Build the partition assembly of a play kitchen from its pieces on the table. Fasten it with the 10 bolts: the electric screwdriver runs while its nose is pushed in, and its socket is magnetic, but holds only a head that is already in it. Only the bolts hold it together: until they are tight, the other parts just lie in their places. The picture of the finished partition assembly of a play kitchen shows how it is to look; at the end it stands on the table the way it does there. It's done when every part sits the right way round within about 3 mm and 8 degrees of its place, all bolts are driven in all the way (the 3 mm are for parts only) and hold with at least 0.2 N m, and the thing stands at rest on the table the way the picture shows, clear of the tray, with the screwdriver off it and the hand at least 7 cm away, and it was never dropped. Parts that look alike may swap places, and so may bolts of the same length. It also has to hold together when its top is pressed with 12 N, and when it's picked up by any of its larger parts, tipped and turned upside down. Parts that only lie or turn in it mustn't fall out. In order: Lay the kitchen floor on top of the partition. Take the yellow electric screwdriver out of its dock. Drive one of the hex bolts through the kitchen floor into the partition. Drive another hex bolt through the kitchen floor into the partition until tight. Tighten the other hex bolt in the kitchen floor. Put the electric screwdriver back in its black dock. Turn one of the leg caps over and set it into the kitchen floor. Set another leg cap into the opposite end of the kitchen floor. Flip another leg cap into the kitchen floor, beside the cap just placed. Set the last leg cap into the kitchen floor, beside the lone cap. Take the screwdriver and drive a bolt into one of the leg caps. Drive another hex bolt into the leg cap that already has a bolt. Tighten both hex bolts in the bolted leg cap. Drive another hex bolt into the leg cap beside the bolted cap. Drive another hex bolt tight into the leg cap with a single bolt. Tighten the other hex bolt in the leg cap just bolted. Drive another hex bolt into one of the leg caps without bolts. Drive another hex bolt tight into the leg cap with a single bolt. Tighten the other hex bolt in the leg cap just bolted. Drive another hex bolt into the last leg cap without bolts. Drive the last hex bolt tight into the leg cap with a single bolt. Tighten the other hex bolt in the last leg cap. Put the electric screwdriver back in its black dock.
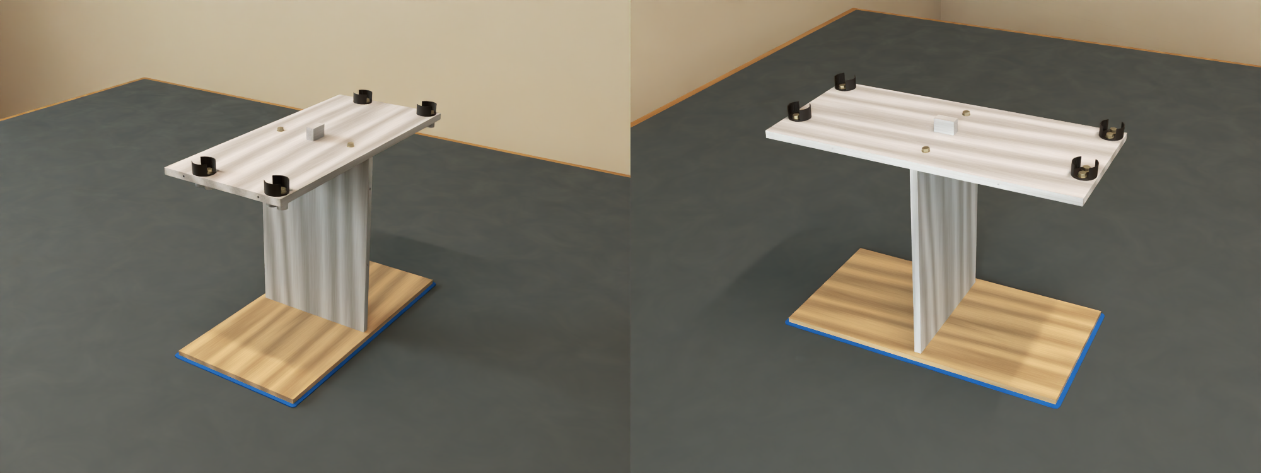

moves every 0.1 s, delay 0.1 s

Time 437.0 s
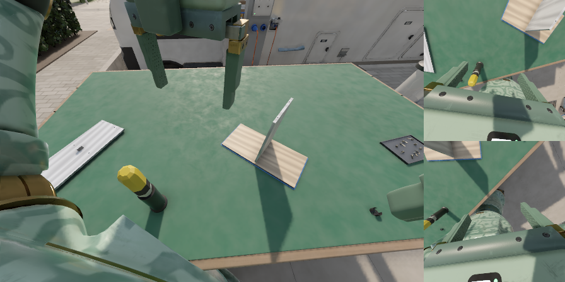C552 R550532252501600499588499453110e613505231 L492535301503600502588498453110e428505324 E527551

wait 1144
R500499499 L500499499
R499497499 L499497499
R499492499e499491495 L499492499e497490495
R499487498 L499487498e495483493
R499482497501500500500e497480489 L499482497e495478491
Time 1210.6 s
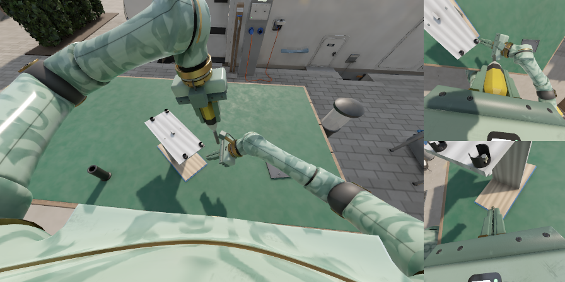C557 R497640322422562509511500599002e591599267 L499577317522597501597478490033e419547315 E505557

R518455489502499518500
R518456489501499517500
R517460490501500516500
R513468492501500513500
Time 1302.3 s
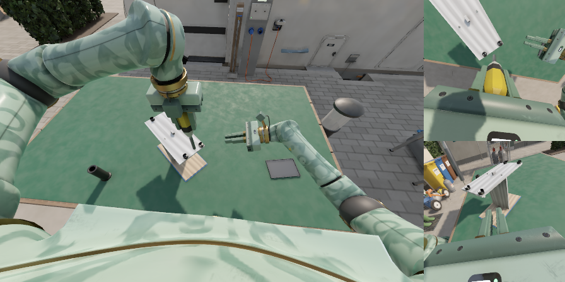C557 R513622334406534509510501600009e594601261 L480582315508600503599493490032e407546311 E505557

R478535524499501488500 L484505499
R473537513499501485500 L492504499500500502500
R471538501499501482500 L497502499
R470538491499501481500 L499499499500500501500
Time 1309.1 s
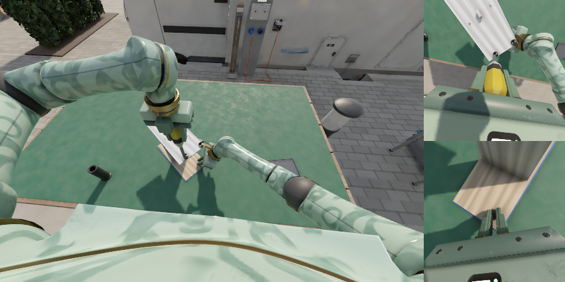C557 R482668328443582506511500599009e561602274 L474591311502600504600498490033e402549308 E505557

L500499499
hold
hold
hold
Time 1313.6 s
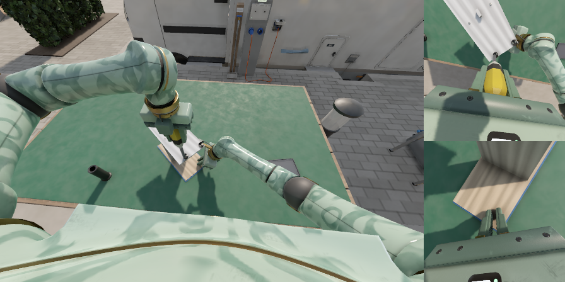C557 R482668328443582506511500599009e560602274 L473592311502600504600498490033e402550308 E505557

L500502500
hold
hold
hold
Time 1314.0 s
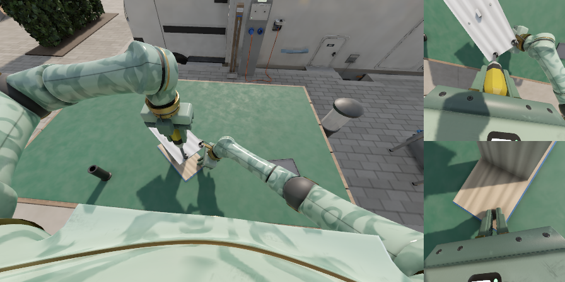C557 R482668328443582506511500599009e560602274 L473592311502600503600498490033e402550308 E505557

hold
L500503499e500507500
hold
hold
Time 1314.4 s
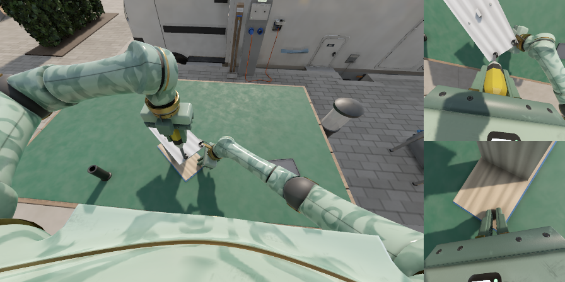C557 R482668328443582506511500599009e561603274 L473592311502600504600498490033e402551308 E505557

L500501500
hold
hold
L500502500
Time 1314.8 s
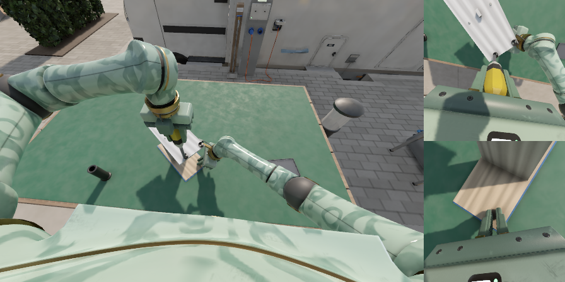C557 R482668328443582506511500599009e561602274 L473592311502600504600498490033e402551308 E505557

hold
L499503500
hold
hold
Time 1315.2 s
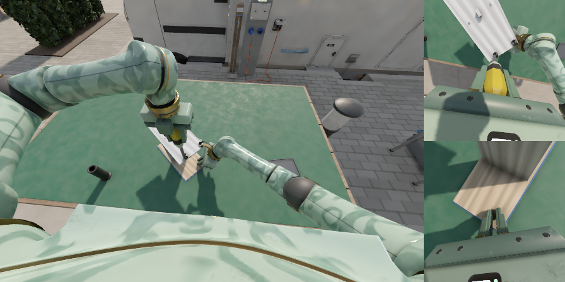C557 R482668328443582506511500599009e561602274 L473592311502600503600498490033e402551308 E505557

hold
hold
hold
hold
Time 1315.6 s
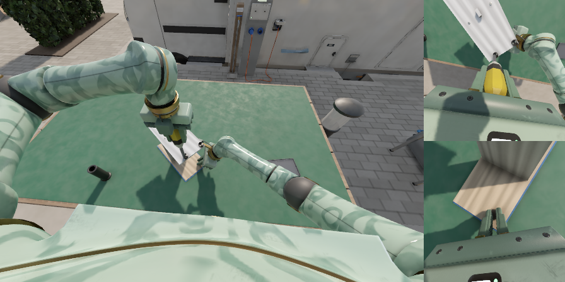C557 R482668328443582506511500599009e561602274 L473592311502600503600498490033e402551308 E505557

hold
hold
hold
hold
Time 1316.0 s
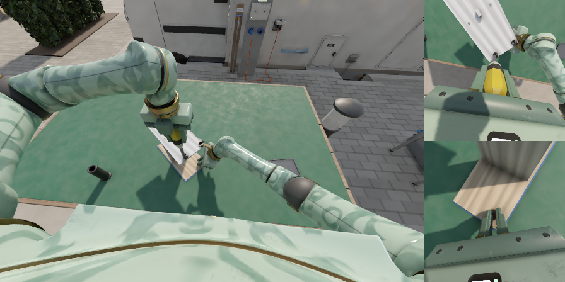C557 R482668328443582506511500599009e561602274 L473592311502600503600498490033e402551308 E505557

hold
hold
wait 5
L500501500
L500500500
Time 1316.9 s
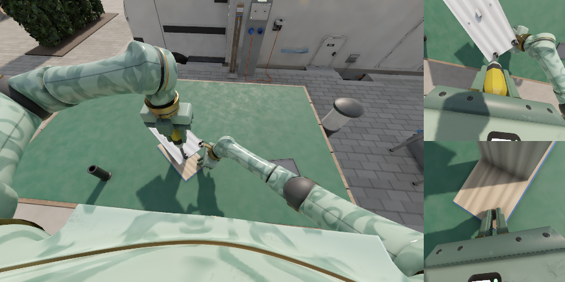C557 R482668328443582506511500599009e561602274 L473592311502600503600498490033e402551308 E505557

L501501499
hold
L500502499
L500503499
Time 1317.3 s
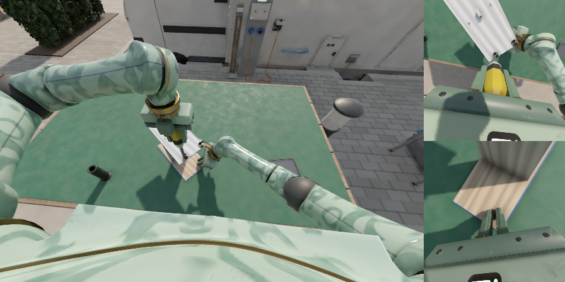C557 R482668328443582506511500599009e561602274 L473592311502600504600498490033e402551308 E505557

hold
L500502500
hold
hold
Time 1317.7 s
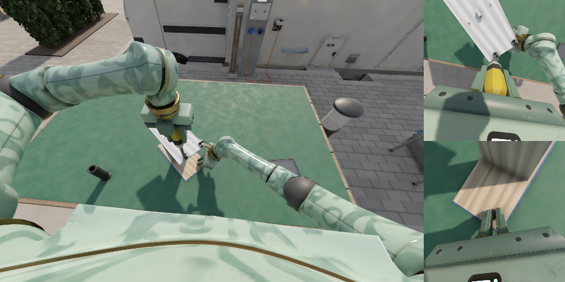C557 R482668328443582506511500599009e561602274 L473592311502600504600498490033e402551308 E505557

hold
L500503499
hold
hold
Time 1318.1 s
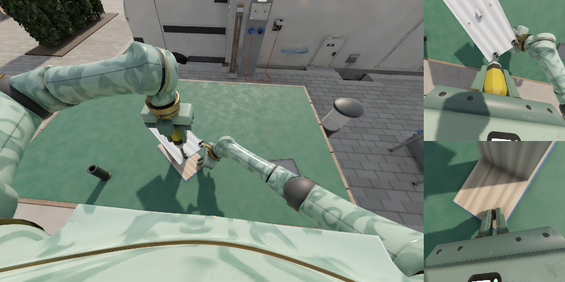C557 R482668328443582506511500599009e561602274 L473593311502600504600498490033e402551308 E505557

hold
hold
hold
hold
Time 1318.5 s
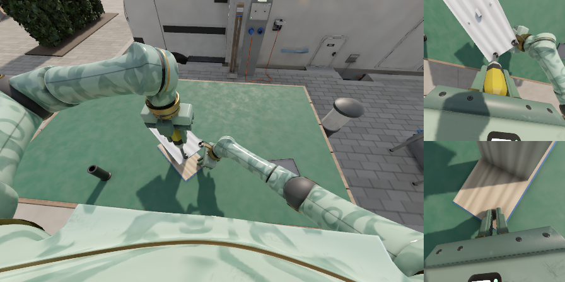C557 R482668328443582506511500599009e561602274 L473593311502600504600498490033e402551308 E505557

hold
hold
hold
hold
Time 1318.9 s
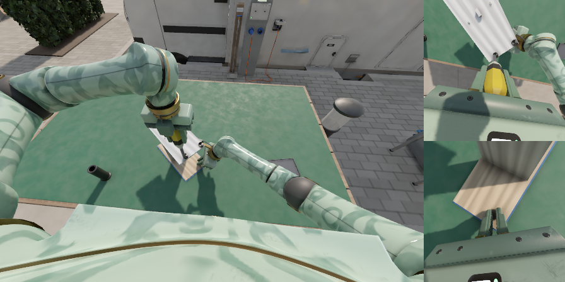C557 R482668328443582506511500599009e561602274 L473593311502600504600498490033e402551308 E505557

hold
L500503500
hold
hold
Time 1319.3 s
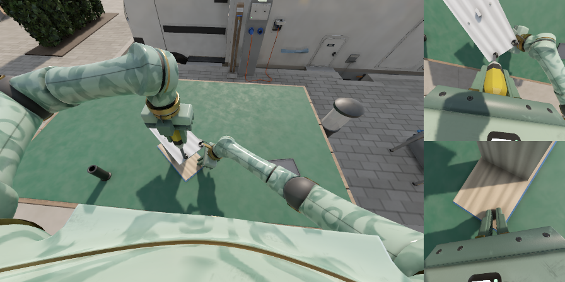C557 R482668328443582506511500599009e561602274 L473593311502600504600498490033e402551308 E505557

hold
hold
hold
L500503500
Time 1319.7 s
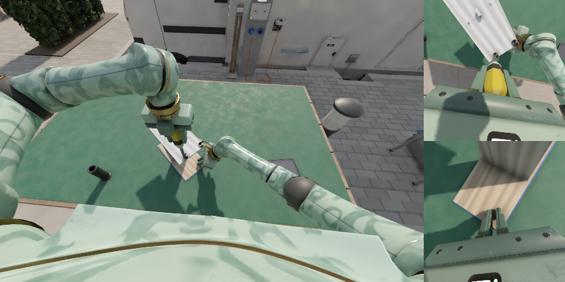C557 R482668328443582506511500599009e561602274 L473593311502600503600498490033e402551308 E505557

hold
hold
hold
hold
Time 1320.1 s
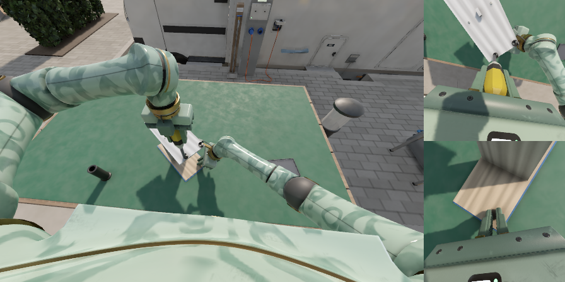C557 R482668328443582506511500599009e561602274 L473593311502600503600498491033e402551308 E505557

hold
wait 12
L500499500
L500493499
L500492499
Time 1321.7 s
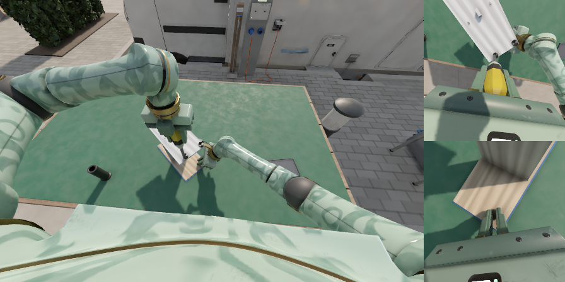C557 R482668328443582506511500599009e561602274 L473593311502600503600498490033e402551308 E505557

L500492499
L501495501
L502498502
L504499503
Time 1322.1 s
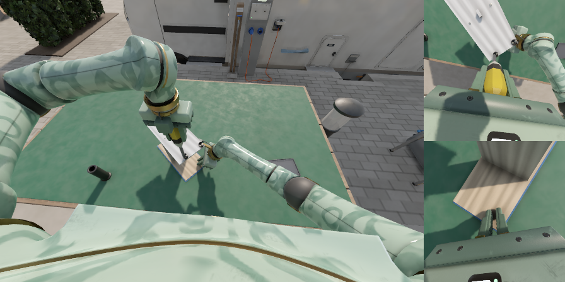C557 R482668328443582506511500599009e561602274 L474590311502600503600498490033e402549308 E505557

L505499503
L505500503
L503501502
L501501501
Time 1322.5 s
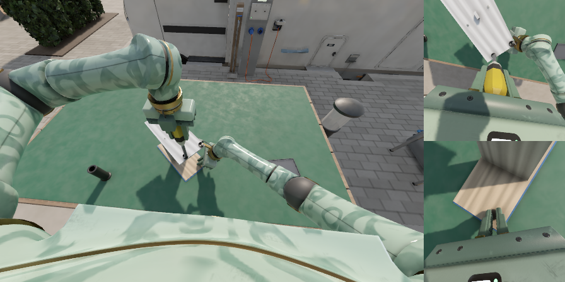C557 R482668328443582506511500599009e561602274 L475591312502600503600498490033e404549309 E505557

hold
L500500499
hold
L500500499
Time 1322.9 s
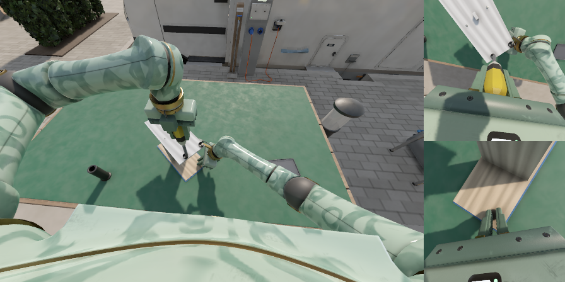C557 R482668328443582506511500599009e561602274 L475591313502600503600498490033e404549309 E505557

L499500500
hold
hold
L500500500
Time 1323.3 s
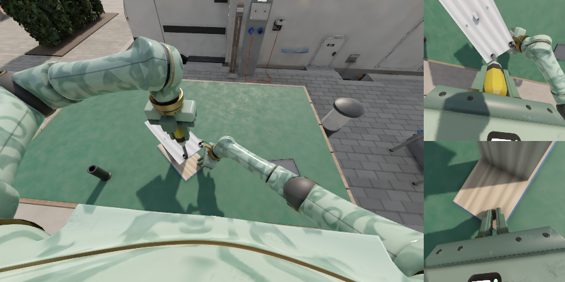C557 R482668328443582506511500599009e561602274 L475592313502600503600498490033e404550309 E505557

hold
L501499500
hold
hold
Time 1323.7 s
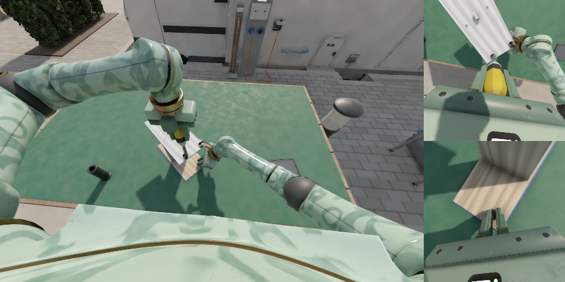C557 R482668328443582506511500599009e561602274 L475592313502600503600498490033e404550309 E505557

hold
hold
hold
hold
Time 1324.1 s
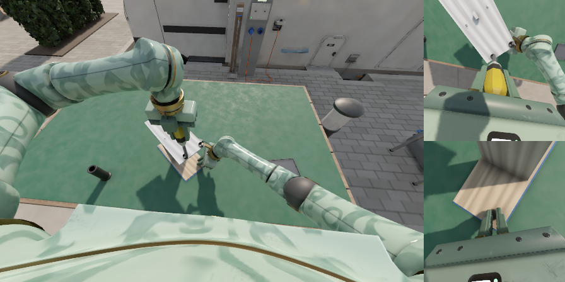C557 R482668328443582506511500599009e561602274 L475592313502600503600499490033e404550309 E505557

L500500500
L500502500
L500503500
L499503500
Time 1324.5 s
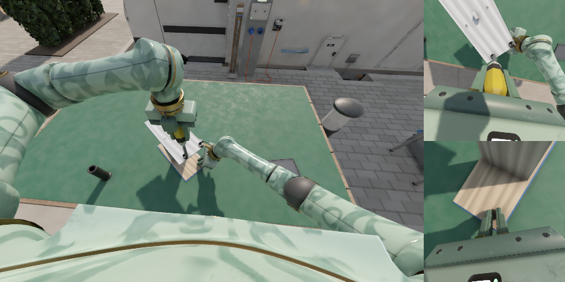C557 R482668328443582506511500599009e561602274 L475592313502600503600499490033e404550309 E505557

hold
hold
hold
L500502500
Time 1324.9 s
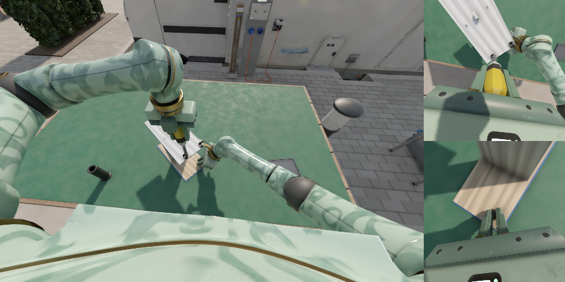C557 R482668328443582506511500599009e561602274 L475592313502600503600498490033e404550309 E505557

hold
L500503499
hold
hold
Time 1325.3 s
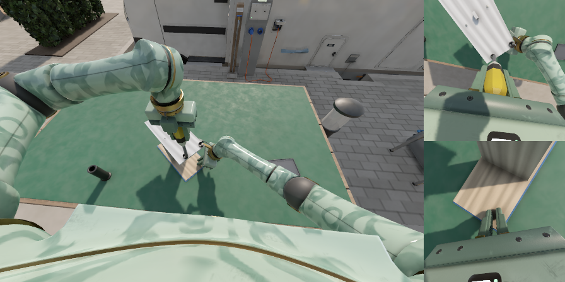C557 R482668328443582506511500599009e561603274 L475593313502600504600498490033e404550309 E505557

hold
L500503500
hold
hold
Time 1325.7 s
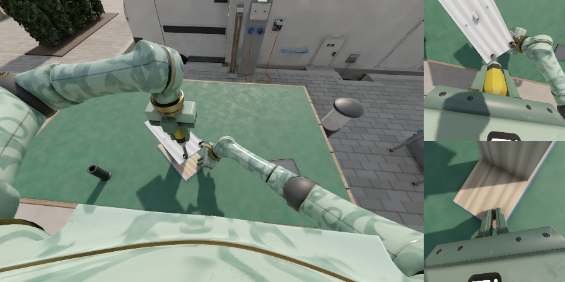C557 R482668328443582506511500599009e561603274 L475593313502600503600498490033e404550309 E505557

hold
hold
hold
hold
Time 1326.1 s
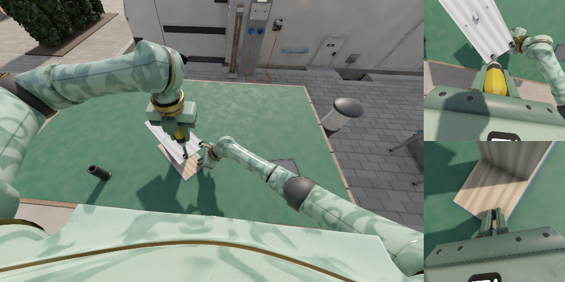C557 R482668328443582506511500599009e561603274 L475593313502600503600498490033e404550309 E505557

hold
hold
L500503500
hold
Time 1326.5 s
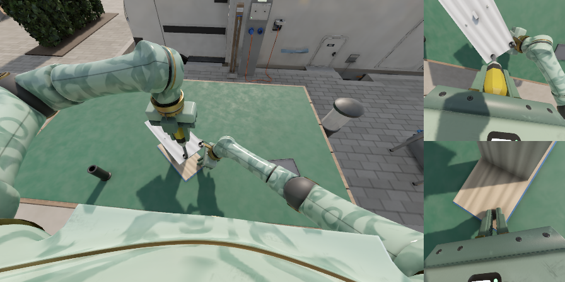C557 R482668328443582506511500599009e561602274 L475593313502600503600498490033e404551309 E505557

hold
hold
hold
hold
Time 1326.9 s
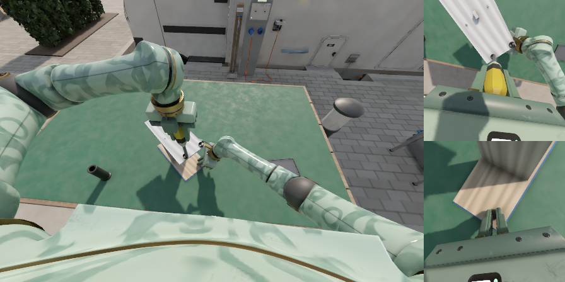C557 R482668328443582506511500599009e561603274 L475593313502600503600498491033e404551309 E505557

hold
hold
hold
hold
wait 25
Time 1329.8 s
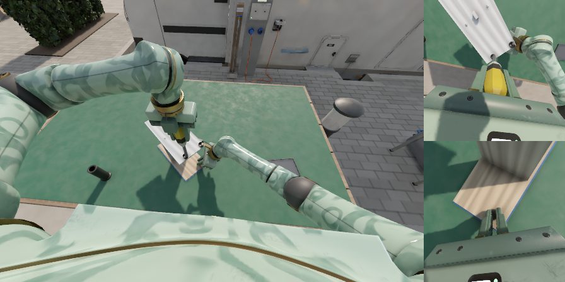C557 R482668328443582506511500599009e561603274 L475593313502600503600498490033e404551309 E505557

hold
hold
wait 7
L500501500
L500499500
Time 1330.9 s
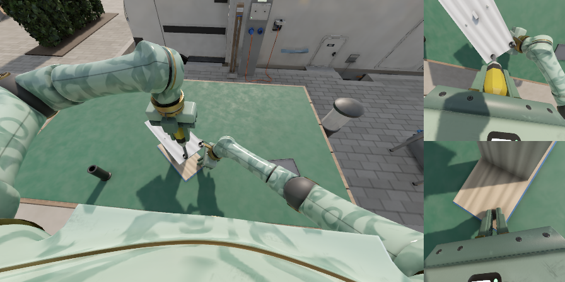C557 R482668328443582506511500599009e561603274 L475593313502600503600498490033e404551309 E505557

L500495500
L499490499
L496484499e497492499
L491483498
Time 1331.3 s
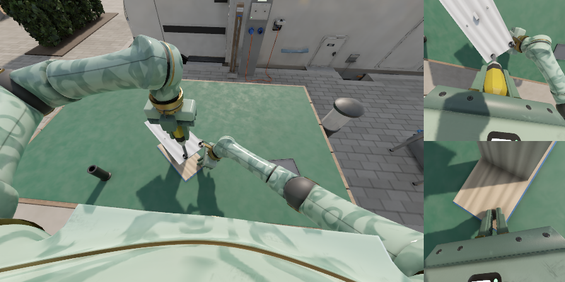C557 R482668327443582506510500599009e561603274 L475590313502600504600498490033e404549309 E505557

R502498499 L482488499
R505495499 L472493499
R510489499499502499500 L462498499
R516484498497504499531 L455503498
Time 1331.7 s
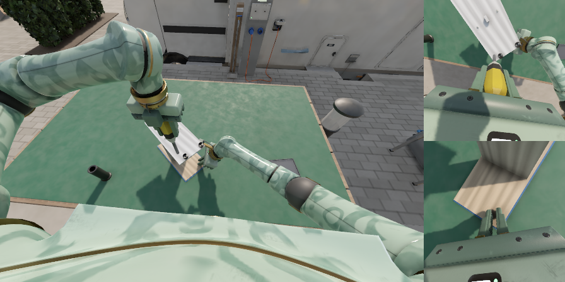C557 R484666327444583506512500599009e564603273 L464587312502600504599498490033e393546303 E505557

R525480498495507497500 L451507499e459509463
R533478498493511496500 L450509500
R540476497491514495500 L450508500
R544475496489516494500 L451506500
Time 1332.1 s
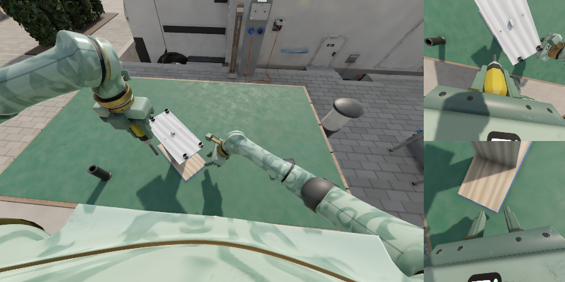C557 R498657326449586507527508596040e577601272 L443590312502600504599498490033e377549286 E505557

R544474495489516493500 L450506499
R544475495490517493500e532490498 L448507500
R543476494490517493500 L449508501
R544476491490517493500 L452508502
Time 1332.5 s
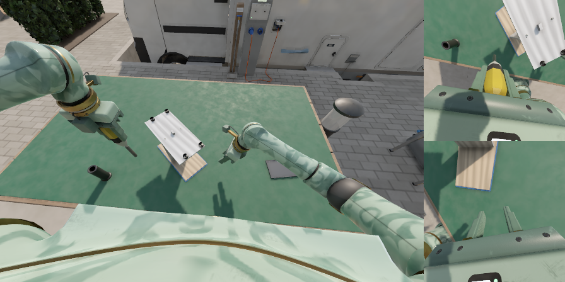C557 R516647324460591505550517585040e591597271 L422593313502600503599498490033e366545267 E505557

R546475491491518493500 L452508502
R548476492492518493500 L451508501
R547475494492518493500 L450508499
R498500500500499500500 L502499499500500500500
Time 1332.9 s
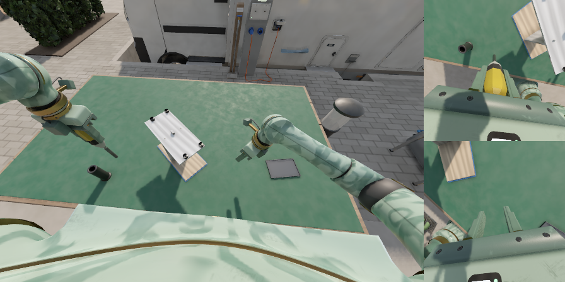C557 R535636321470595504572520566040e605588269 L401597313502600503599498490033e362537252 E505557

L523495500
R486509501
hold
hold
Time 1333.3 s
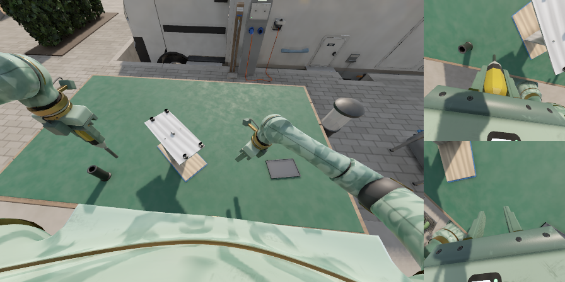C557 R530639321467594504567520572040e601590269 L407597313502600503600498490033e362539255 E505557

hold
L501498500
hold
hold
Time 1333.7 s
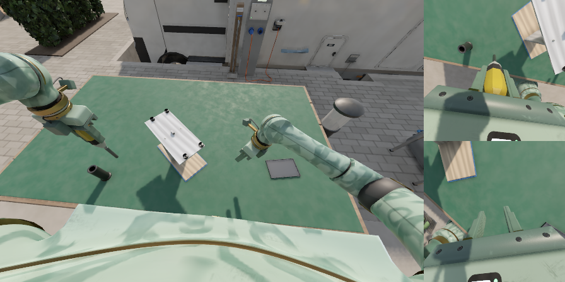C557 R530639322467594504567520572040e601591270 L407596313502600503599498490033e363539256 E505557

hold
hold
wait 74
R504498500500502500500 L497499499
R510495499499504499500 L493500499
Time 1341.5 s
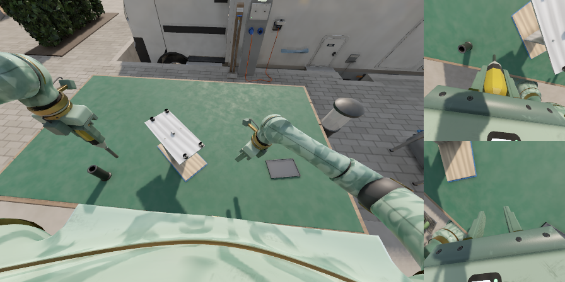C557 R530639322467594504567520572040e602590270 L407596313502600503599498490033e362539255 E505557

R520489498497508497500 L485501499
R529483497496512496500 L476503500
R537478497495515494500 L467504500
R542474497494518493500 L460506499
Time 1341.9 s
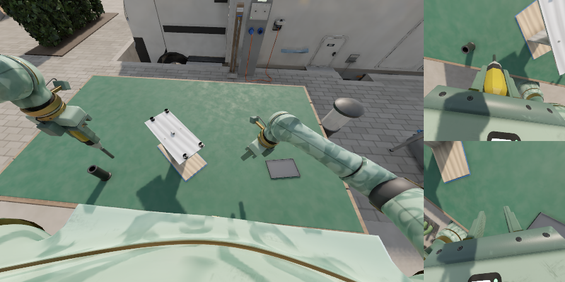C557 R538635321471596504575520563040e607587269 L401597313502600503599498490033e362537252 E505557

R545472497494519493500 L457506499
R546472496494520493500 L458506499
R546473495495520492500 L461506499501500501500
R546475494495520492500 L464507500
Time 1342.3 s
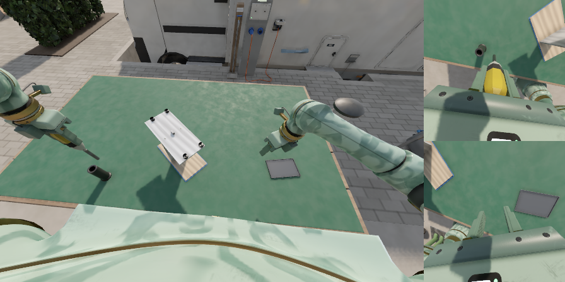C557 R558623320483599503592515536040e620572266 L382601313502600503599498490033e361531244 E505557

R546476494496520492500 L471508499
R546476494497520492500 L478509498
R544477495497519493500 L487508498
R540479497497517494500 L495507499
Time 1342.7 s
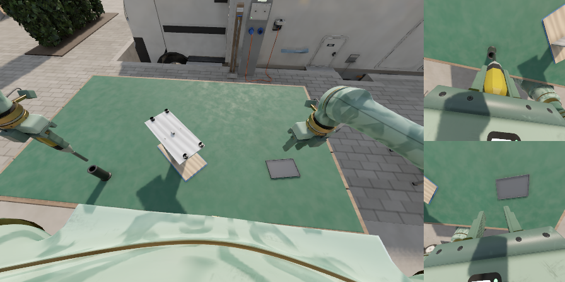C557 R577612317495600502600505507040e628561260 L370605313502600503599499490033e361531243 E505557

R531483499498513495500 L499504500
R521489500499509496500
R511494500
R504498499500502499500
